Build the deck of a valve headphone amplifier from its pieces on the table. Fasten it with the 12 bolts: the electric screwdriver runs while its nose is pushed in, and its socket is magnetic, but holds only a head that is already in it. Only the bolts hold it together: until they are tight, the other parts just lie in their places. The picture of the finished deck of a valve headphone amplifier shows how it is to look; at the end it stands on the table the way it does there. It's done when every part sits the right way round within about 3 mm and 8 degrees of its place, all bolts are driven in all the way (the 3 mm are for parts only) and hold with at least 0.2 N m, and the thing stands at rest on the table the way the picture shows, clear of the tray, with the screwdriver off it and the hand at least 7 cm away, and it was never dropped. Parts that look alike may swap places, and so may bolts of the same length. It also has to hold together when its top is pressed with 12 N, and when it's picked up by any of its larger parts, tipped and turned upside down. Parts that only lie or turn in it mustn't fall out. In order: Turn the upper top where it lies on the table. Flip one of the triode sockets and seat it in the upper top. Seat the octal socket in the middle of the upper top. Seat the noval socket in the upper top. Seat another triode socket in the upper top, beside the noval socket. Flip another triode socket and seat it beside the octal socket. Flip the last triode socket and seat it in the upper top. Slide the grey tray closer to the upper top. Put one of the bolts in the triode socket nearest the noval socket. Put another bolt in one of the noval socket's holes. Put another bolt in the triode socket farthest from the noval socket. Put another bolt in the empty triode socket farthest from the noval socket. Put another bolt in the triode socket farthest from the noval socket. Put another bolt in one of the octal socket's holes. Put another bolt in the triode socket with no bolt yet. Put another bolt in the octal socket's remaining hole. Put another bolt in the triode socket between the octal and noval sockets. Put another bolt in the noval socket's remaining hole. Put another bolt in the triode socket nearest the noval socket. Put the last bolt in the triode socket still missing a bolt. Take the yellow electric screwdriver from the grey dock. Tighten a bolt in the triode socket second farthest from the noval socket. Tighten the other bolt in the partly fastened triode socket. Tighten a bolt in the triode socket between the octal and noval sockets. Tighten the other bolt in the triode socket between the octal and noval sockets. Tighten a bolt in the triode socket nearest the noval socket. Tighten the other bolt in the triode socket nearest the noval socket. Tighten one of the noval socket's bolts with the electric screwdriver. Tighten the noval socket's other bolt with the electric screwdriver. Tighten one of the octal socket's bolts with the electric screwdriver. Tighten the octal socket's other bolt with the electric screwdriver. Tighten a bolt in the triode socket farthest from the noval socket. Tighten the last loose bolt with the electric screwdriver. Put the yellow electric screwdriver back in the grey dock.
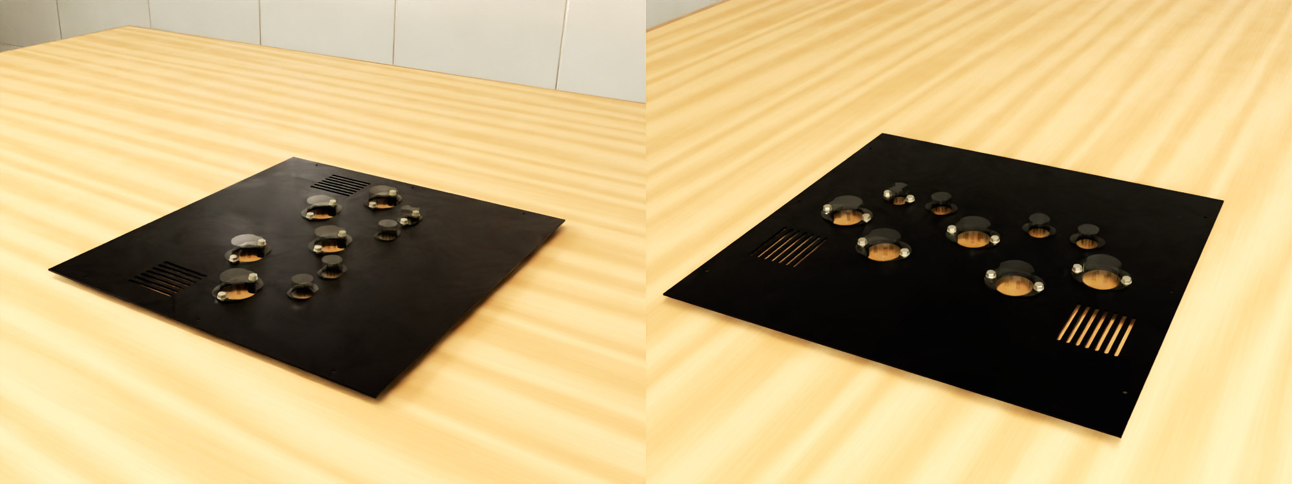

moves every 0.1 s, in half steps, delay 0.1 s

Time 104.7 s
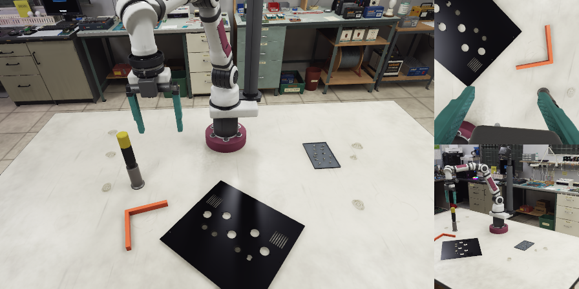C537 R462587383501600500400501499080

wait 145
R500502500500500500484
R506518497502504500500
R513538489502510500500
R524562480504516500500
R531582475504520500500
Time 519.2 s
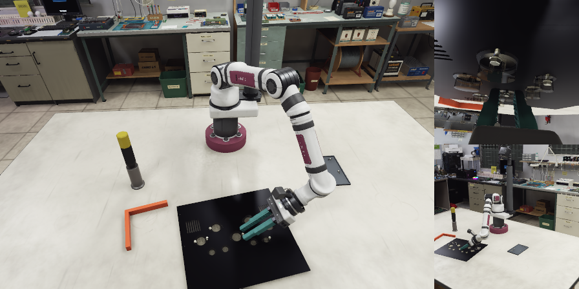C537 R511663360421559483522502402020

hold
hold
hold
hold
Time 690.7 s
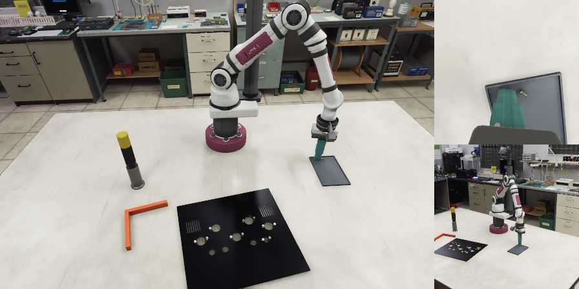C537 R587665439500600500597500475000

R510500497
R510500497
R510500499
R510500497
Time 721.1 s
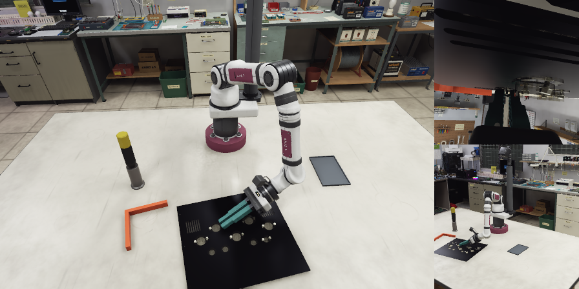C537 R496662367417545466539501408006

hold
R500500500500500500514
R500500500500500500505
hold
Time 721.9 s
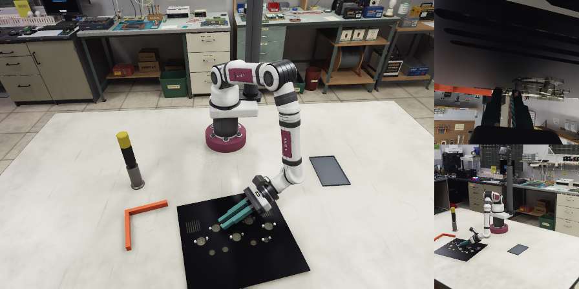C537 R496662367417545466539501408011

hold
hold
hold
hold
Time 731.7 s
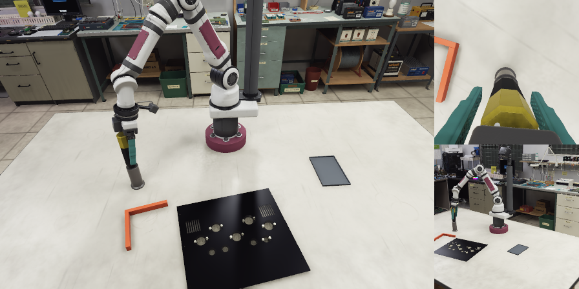C537 R423635414485599492453500589061

hold
R500500500500500500460
R500500500500500500460
R500500500500500500460
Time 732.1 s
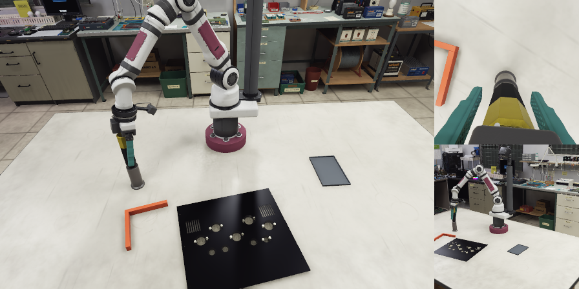C537 R423636414485599492453500588055

R500500500500500500460
R500500500500500500467
hold
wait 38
R500488502
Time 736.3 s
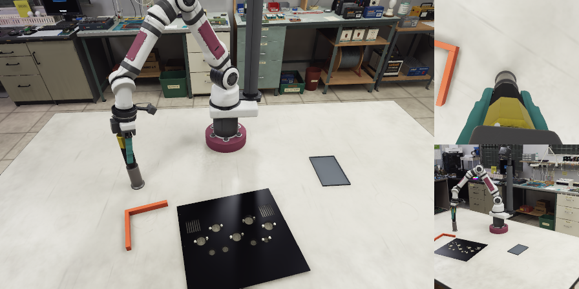C537 R423636414485599492453500588033

R500468500
R498438498
R496410498
R500396496500498500500
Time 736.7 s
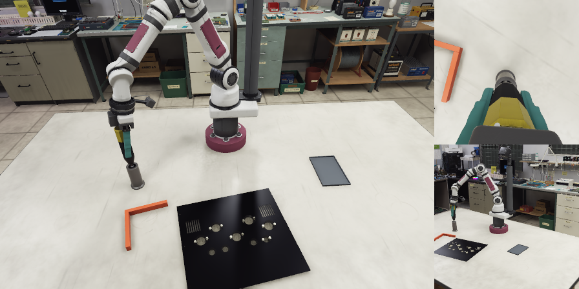C537 R423627414485599492453500588033

R509396491500494500500
R530422477502482500500
R558464457502466498500
R582500442502452496500
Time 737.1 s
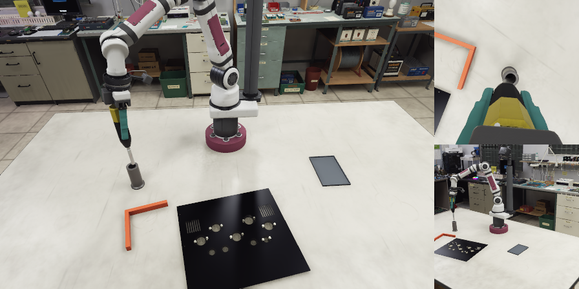C537 R426610410486599491446499584033

R591516432503448494500
R591520430503446494500
R591522434500446496500
R591522434498446496500
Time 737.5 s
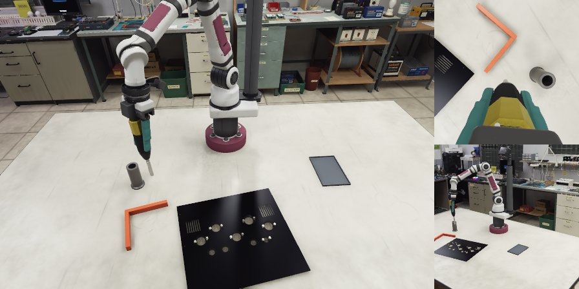C537 R444613397491599490420499559033

R593522433498448496500
R593520429498448498500
R593518431498448498500
R591518430498448498500
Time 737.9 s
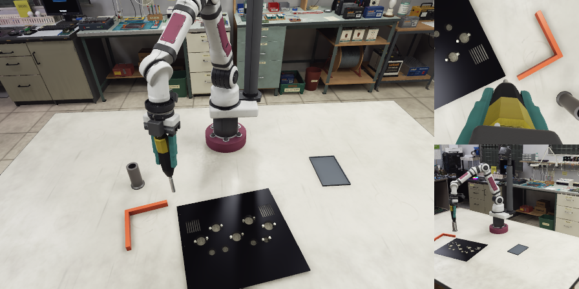C537 R463618384496599488404500527033

R589520432496450498500
R587524432494452499500
R584530436494454499500
R569534448494464499500
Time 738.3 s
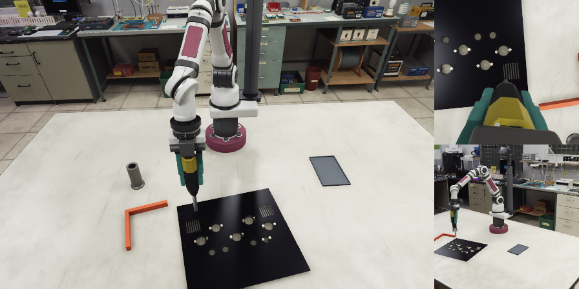C537 R480623370501599486400500493033

R545536466494476497500
R522528482496488498500
R509514495
hold
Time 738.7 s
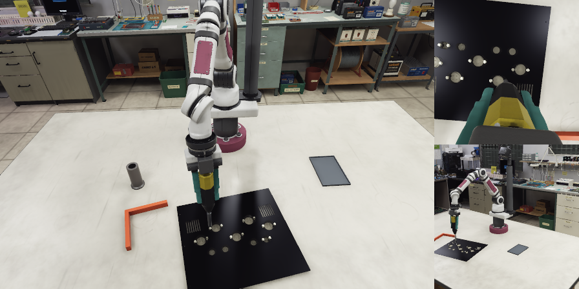C537 R488630364504599484402500478033

hold
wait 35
R498506504
R495512506
R495512506
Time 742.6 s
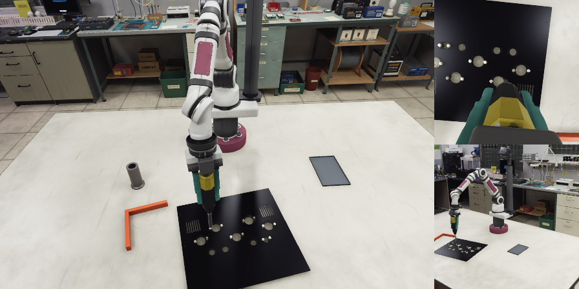C537 R488630364504599484402500478033

R498506502
hold
R502500500
R502500500
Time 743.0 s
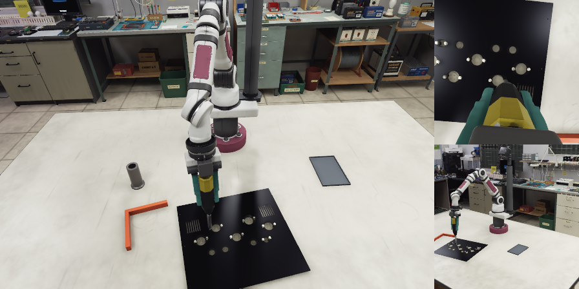C537 R488633365504599484402500478033

R500502500
hold
hold
R500500502
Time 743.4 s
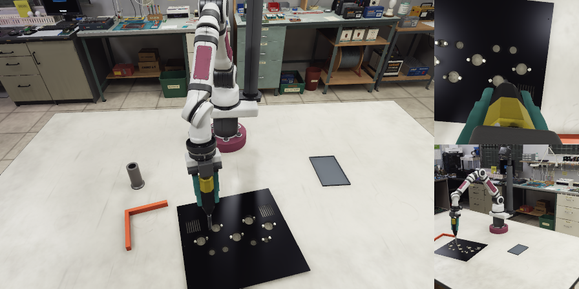C537 R488633365504599484402501478033

hold
R498500504
hold
R500500502
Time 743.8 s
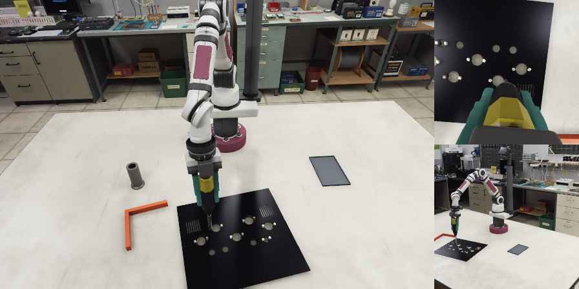C537 R488633365504599484402500478033

hold
hold
R500500500
R500502500
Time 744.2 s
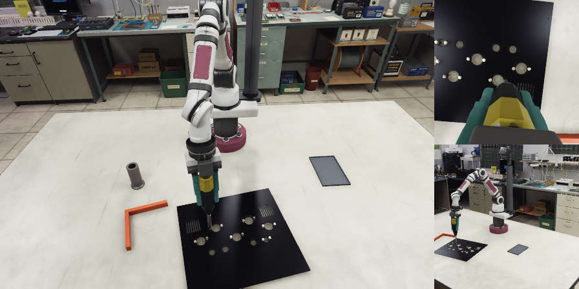C537 R488633365504599484402500478033

R500504500
R500506500
R500508500
R500508500
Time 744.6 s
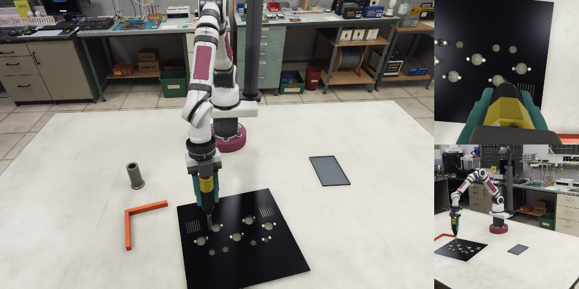C537 R488633365504599484402500478033

R500508502
R500506500
R500506500
hold
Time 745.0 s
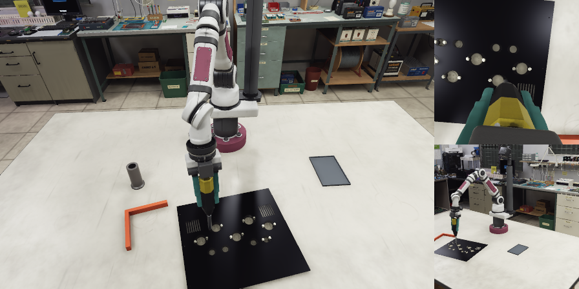C537 R488634365504599484402500478033

hold
R500506500
hold
hold
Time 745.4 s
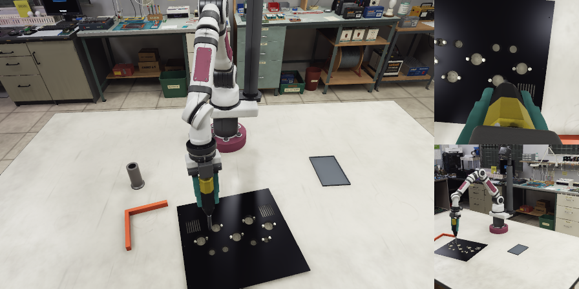C537 R488635365504599484402500478033

hold
hold
hold
hold
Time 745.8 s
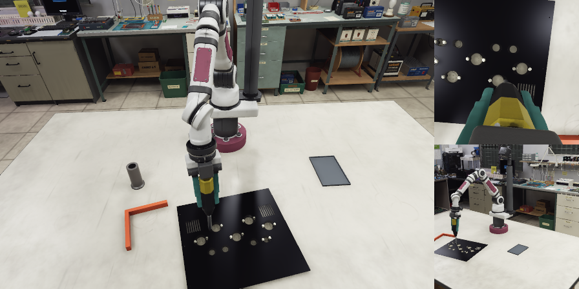C537 R488635365504599484402500478033

hold
hold
hold
R500506500
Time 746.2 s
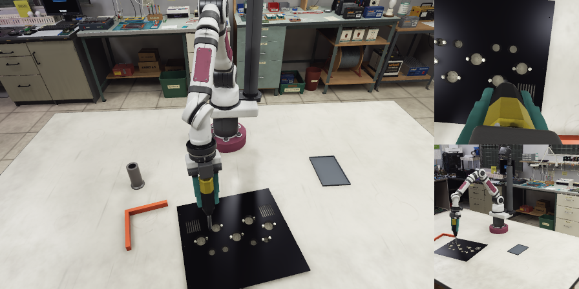C537 R488635365504599484402500478033

hold
hold
R500506500
hold
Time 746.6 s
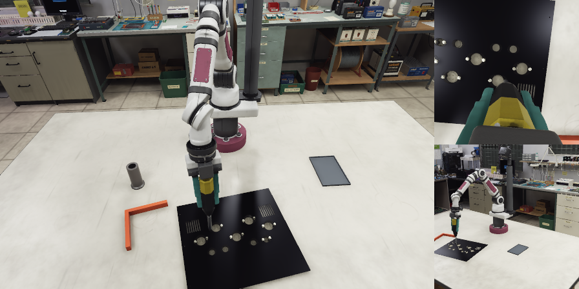C537 R488635365504599484402500478033

hold
hold
hold
hold
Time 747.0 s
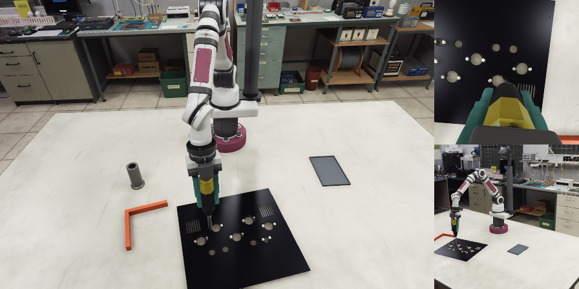C537 R488635365504599484402500478033

hold
hold
hold
hold
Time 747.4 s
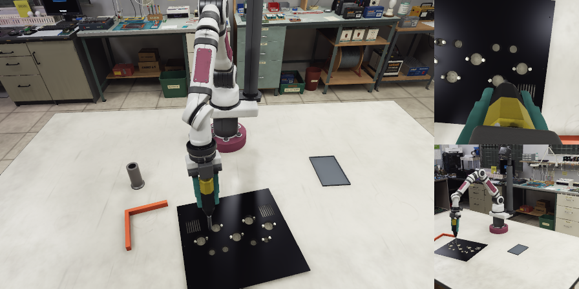C537 R488635365504599484402500478033

hold
hold
hold
hold
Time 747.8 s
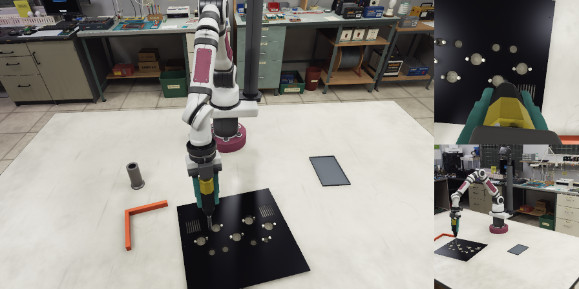C537 R488635365504599484402500478033

hold
hold
hold
hold
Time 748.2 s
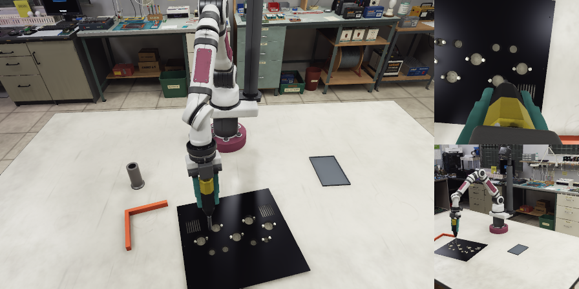C537 R488635365504599484402500478033

R500504500
hold
hold
hold
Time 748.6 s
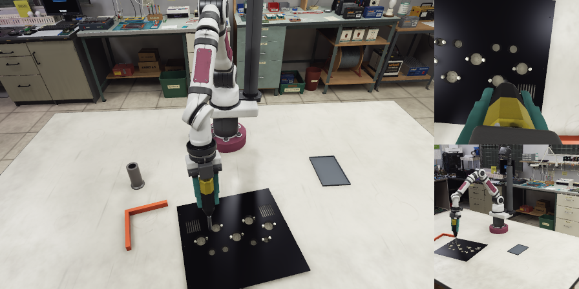C537 R488635365504599484402500478033

hold
hold
hold
hold
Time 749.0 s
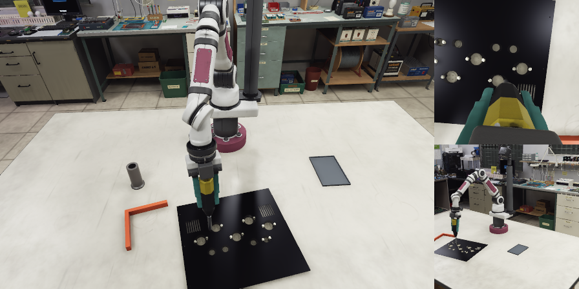C537 R488635365504599484402500478033

hold
hold
hold
hold
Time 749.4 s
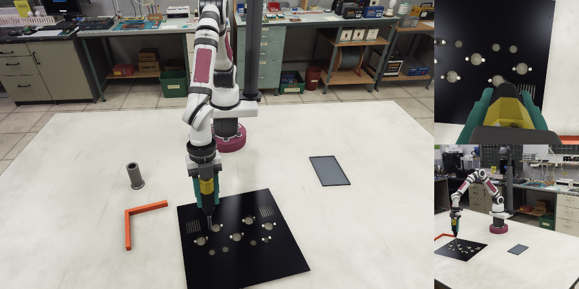C537 R488635365504599484402500478033

hold
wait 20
R500502500
R500498500
R500494500
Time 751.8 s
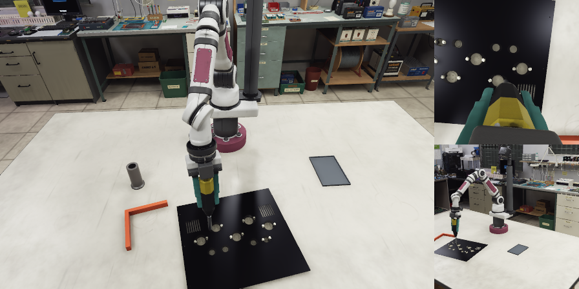C537 R488635365504599484402500478033

R496496500500500496500
R492498497501500492500
R488498497503500488500
R486498495503500488500
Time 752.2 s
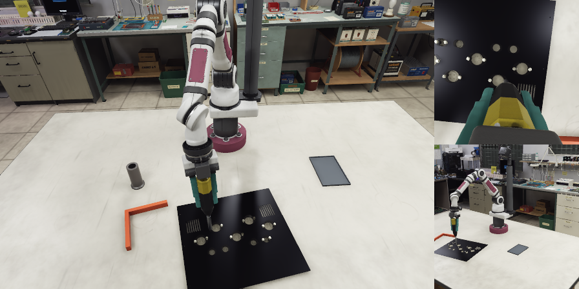C537 R487635365508599485403504478033

R482498496503500486500
R482498496501500486500
R482498496501502488500
R482498494501502490500
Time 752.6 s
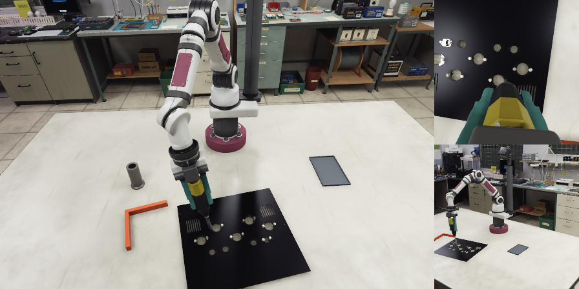C537 R484635364519597488404516478033

R480500494501500488500
R482500494501500488500
R482502496503500486500
R482502496501502486500
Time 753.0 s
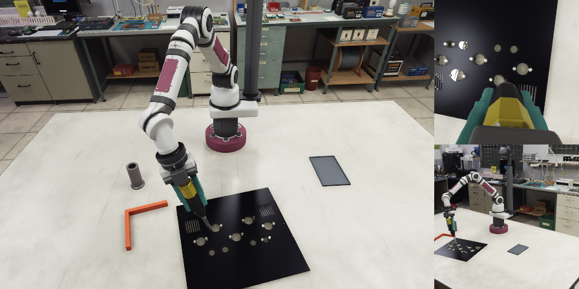C537 R480635363528595490406526478033

R482502496501502488500
R484502494501500488500
R486504495503500486500
R486504497503500486500
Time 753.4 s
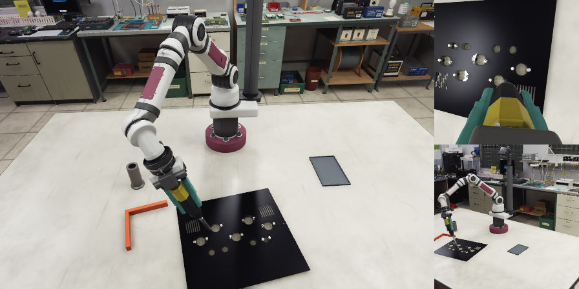C537 R477636362538592491409536479033

R488502497501500492500
R492500499500500496500
R494494499
R496488500500500504500
